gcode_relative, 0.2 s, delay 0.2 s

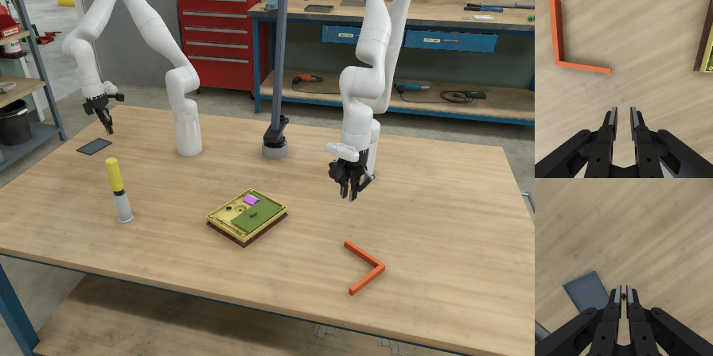R 134 -624 98, -8 9 -99, 61 79 3, 6. L 401 312 150, 2 0 -100, -44 -90 -1, 18. Camera 1350 345 812, -80 -22 -55, -26 96 -1

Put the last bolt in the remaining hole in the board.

T1 G91 G1 X19.3 Y39.8 Z16.4 A1.8 B3.0 C0.6 S0.2
T2 G91 G1 X0.0 Y0.1 Z0.0
